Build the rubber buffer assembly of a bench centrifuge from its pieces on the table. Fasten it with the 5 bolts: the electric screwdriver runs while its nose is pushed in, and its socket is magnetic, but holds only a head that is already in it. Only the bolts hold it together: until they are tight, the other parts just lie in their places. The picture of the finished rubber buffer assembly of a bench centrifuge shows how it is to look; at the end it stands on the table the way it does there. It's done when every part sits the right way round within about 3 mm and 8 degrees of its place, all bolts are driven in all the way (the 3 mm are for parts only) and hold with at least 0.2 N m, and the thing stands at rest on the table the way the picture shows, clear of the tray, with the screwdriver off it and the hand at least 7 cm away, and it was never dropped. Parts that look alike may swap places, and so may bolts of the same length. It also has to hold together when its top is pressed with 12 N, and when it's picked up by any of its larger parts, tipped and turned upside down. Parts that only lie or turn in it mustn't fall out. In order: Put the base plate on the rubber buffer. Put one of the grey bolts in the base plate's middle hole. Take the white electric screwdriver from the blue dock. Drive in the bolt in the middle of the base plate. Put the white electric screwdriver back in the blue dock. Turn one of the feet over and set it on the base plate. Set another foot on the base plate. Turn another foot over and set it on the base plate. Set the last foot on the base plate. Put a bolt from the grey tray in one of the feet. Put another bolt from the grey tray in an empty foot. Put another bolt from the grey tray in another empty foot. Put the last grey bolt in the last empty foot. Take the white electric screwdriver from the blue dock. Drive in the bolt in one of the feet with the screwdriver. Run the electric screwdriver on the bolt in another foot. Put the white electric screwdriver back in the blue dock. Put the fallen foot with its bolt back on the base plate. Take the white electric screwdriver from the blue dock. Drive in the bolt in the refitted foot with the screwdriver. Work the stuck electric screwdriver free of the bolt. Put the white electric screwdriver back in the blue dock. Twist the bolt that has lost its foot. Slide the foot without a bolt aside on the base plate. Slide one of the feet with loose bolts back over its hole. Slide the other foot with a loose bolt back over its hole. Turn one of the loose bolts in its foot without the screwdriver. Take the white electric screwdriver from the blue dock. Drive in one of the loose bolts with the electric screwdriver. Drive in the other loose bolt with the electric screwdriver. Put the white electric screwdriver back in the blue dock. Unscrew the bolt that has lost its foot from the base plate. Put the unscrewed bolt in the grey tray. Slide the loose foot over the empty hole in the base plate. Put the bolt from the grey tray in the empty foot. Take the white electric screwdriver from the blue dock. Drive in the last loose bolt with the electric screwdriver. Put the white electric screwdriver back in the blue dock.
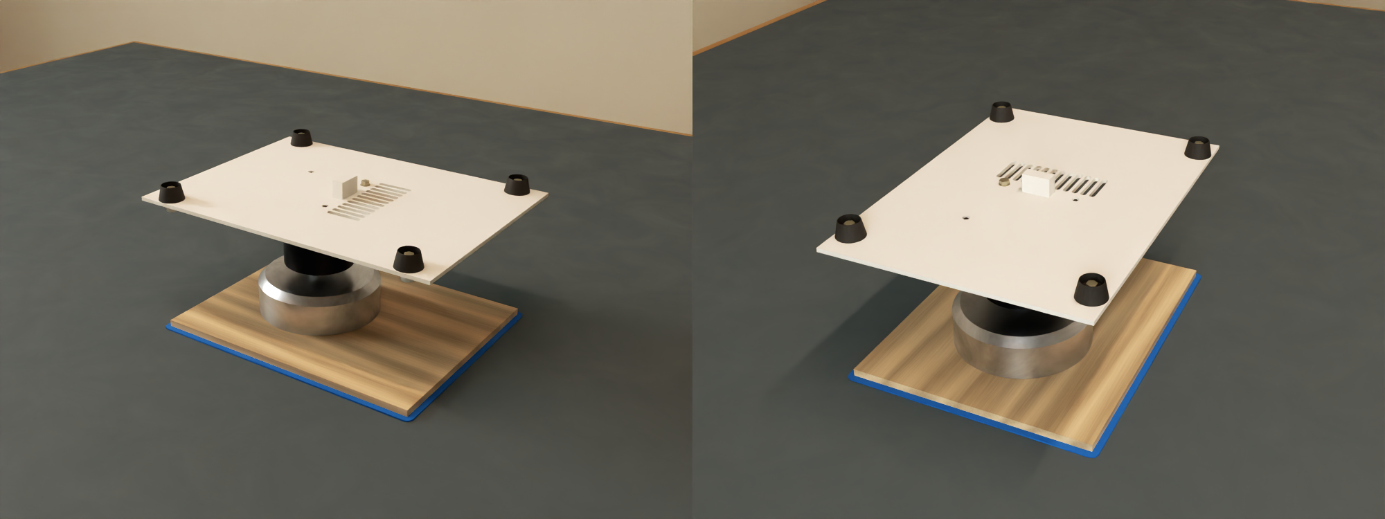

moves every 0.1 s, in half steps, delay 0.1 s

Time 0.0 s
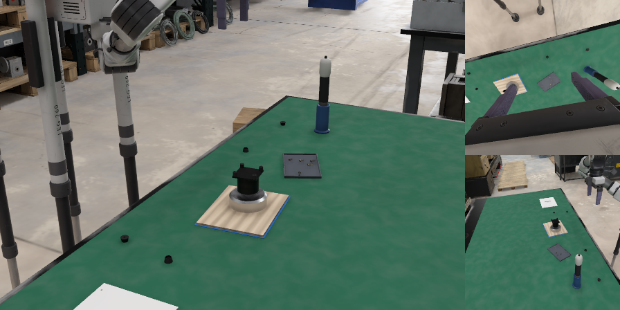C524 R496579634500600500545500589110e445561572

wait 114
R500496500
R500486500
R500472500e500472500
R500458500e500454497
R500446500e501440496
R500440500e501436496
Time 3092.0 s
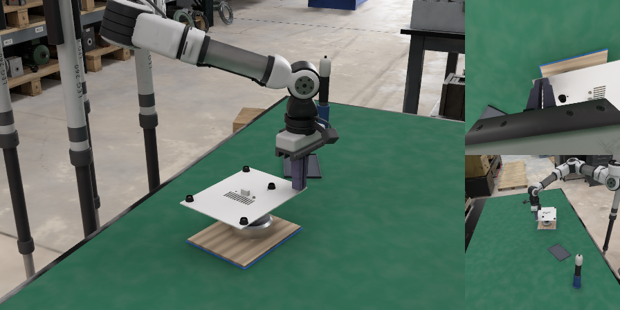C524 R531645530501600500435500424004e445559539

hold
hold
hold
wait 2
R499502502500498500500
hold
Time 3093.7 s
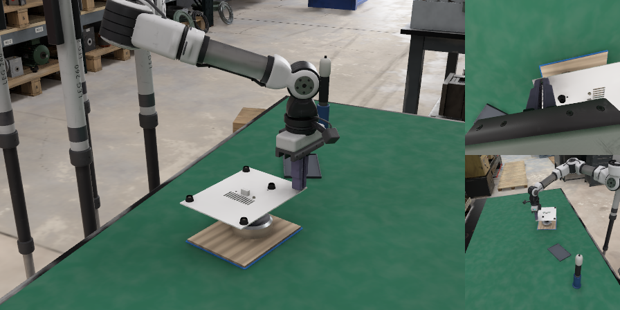C524 R531645530501600500437501423004e445559539

R499500502500498500500
hold
R500500500
hold
hold
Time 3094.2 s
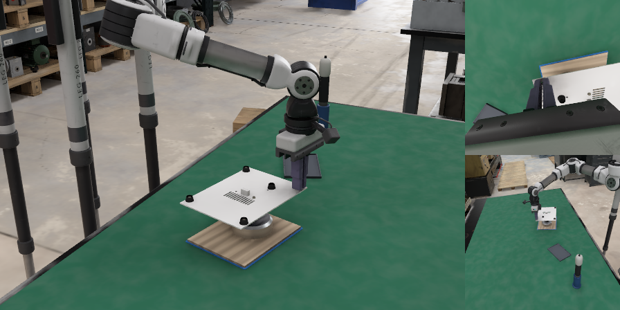C524 R531645530501600500437501422004e445559539

hold
R500502500
hold
R500502500500498500500
hold
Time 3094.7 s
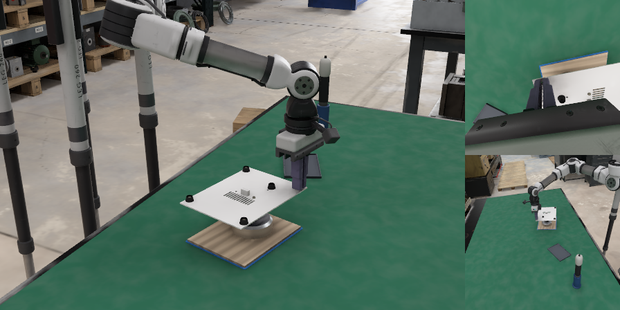C524 R531645530501600500438501422004e445559539

hold
hold
hold
hold
hold
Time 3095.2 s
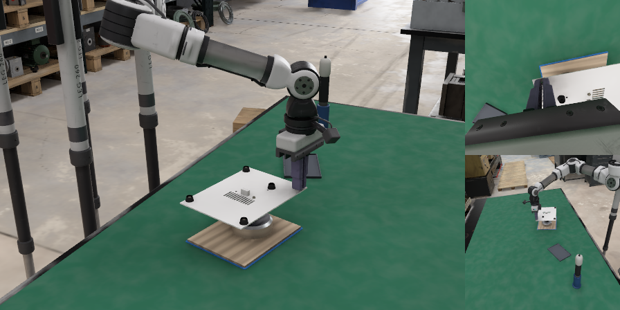C524 R531645530501600500438501421004e445559539

R501502498500498500500
R503502500
hold
hold
hold
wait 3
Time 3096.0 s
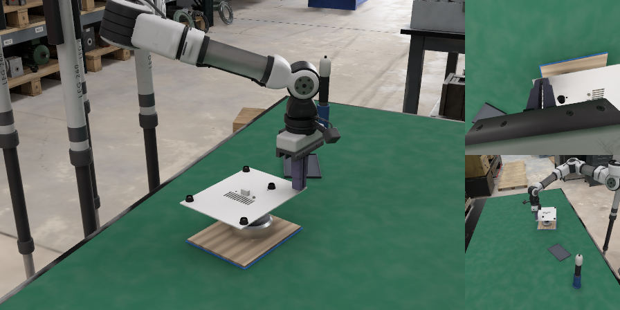C524 R531645530501600500439501421004e445559539

hold
R503500500
hold
hold
hold
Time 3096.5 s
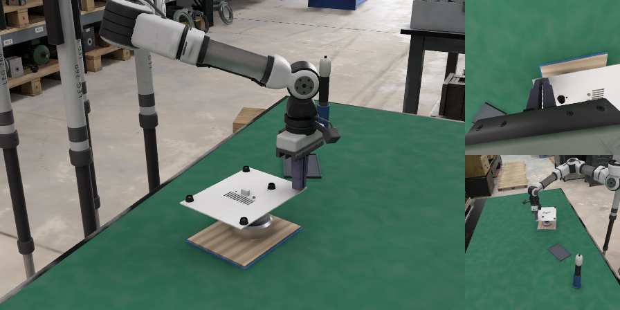C524 R531645530501600500439501421004e445559539

R502500501500498500500
R500500500
hold
hold
hold
hold
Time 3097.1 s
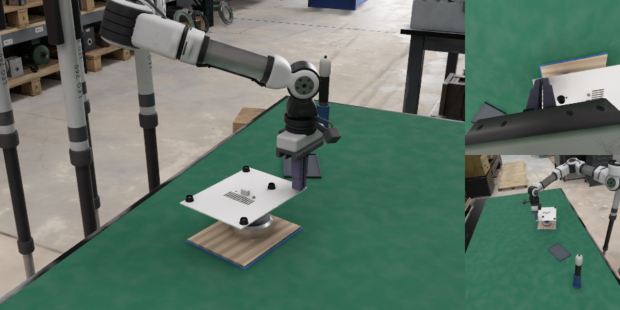C524 R531645530501600500440500420004e445559539

hold
R500500500500498500500
hold
R502500501
hold
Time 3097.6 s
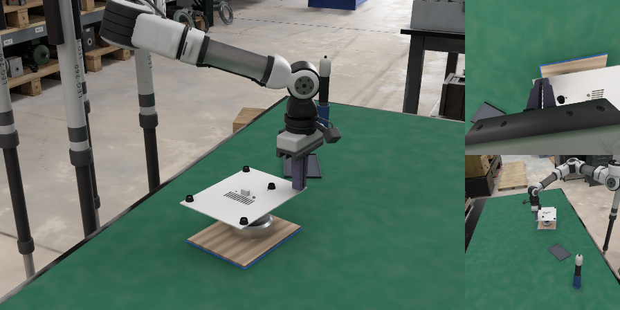C524 R531645530501600500440500420004e445559539

R500502500
hold
hold
R500502500500498500500
hold
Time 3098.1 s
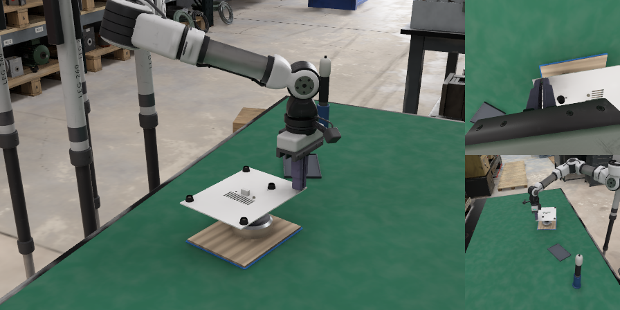C524 R531645530501600500440500420004e445559539

R502502501
hold
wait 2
R500500500500498500500
hold
hold
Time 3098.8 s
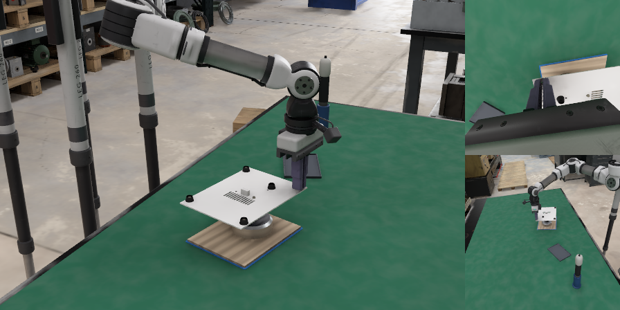C524 R531645530501600500441500419004e445559539

hold
hold
hold
R500502500500498500500
hold
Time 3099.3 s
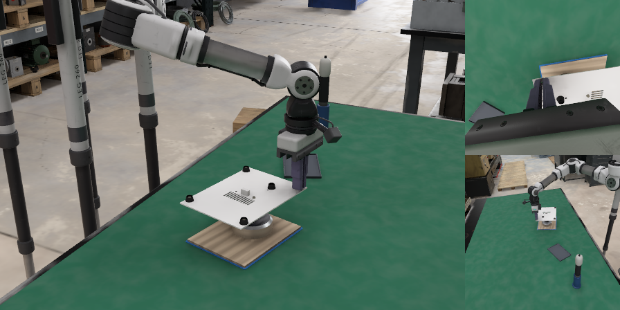C524 R531645530501600500442500419004e445559539

hold
hold
hold
hold
R500502503500498500500
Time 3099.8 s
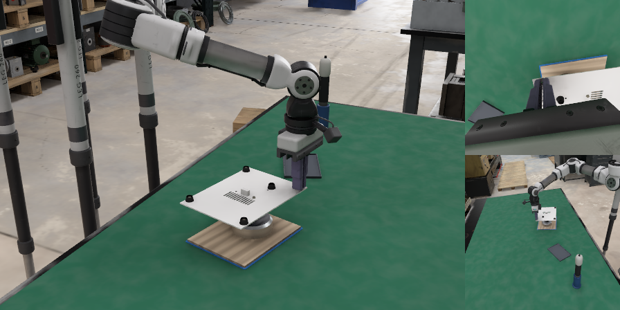C524 R531645530501600500442500418004e445559539

hold
hold
hold
hold
R500502500
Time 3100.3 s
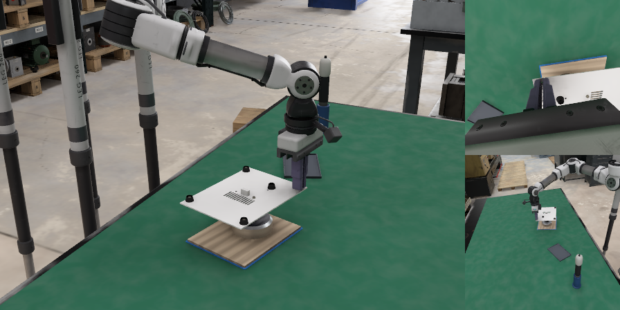C524 R531645530501600500443500418004e445559539

hold
R500502500502498501500
hold
hold
R502500501
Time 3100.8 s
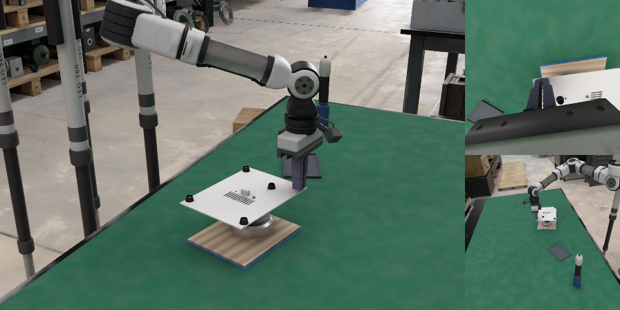C524 R531645530501600500443500418004e445559539

R502500501500498500500
hold
R502502501
hold
hold
hold
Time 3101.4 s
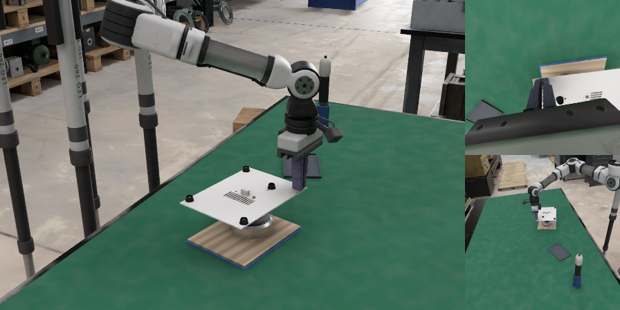C524 R531645530501600500444500417004e445559539

hold
R502502501501498498500
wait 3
R499502502500498500500
hold
hold
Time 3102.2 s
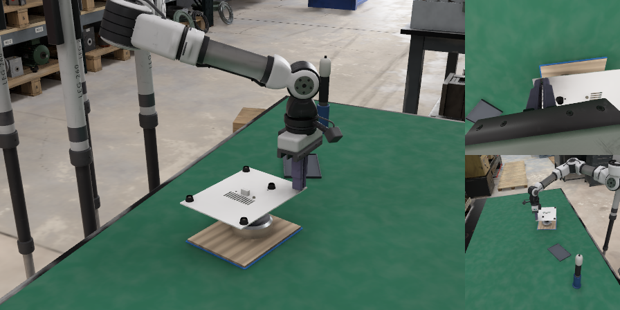C524 R531645530501600500445500416004e445559539

R500502500
hold
hold
hold
hold
R499502502500498500500
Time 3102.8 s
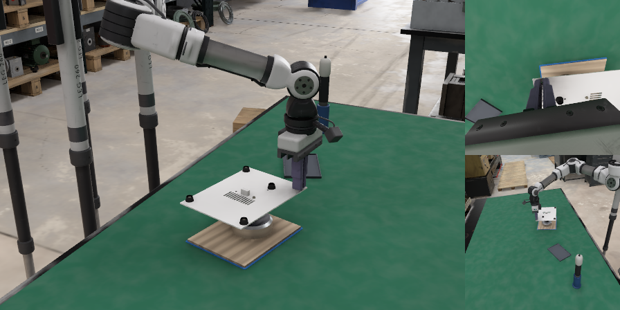C524 R531645530501600500445501416004e445559539

hold
R500502500
hold
hold
hold
R500502500502498501500
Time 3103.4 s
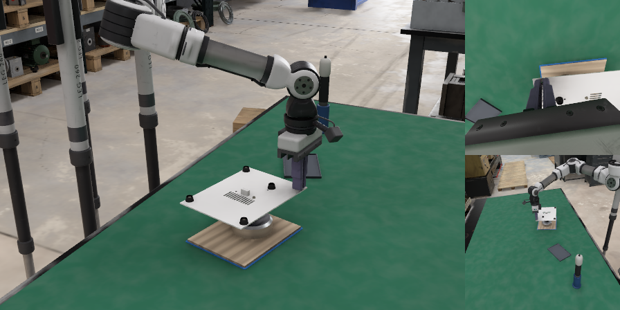C524 R531645530501600500446501416004e445559539

hold
hold
R502500501
hold
R502502501500498500500
hold
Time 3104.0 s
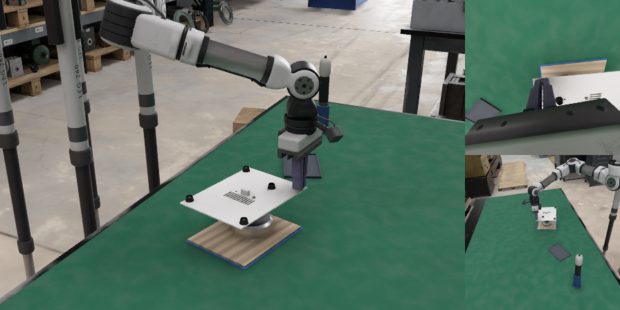C524 R531645530501600500447501415004e445560539

hold
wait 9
R500502500
R500502500500498500500
hold
hold
